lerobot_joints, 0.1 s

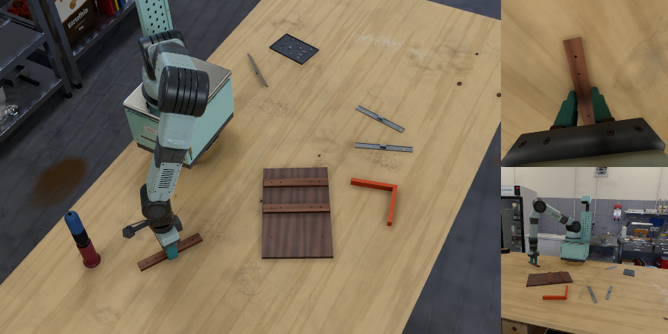R joints 40 59 -24 122 86 20 161, 178 -359 15, 0 0 -100, -86 50 0, 29. Camera 917 -1001 1465, -37 53 -77, 86 51 -6
{"j1.pos": 40.0, "j2.pos": 58.7, "j3.pos": -24.3, "j4.pos": 122.3, "j5.pos": 85.8, "j6.pos": 20.4, "j7.pos": 161.3, "grip.pos": 30}

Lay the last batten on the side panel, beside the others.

{"j1.pos": 40.0, "j2.pos": 58.7, "j3.pos": -24.3, "j4.pos": 122.3, "j5.pos": 85.8, "j6.pos": 20.4, "j7.pos": 161.4, "grip.pos": 21}
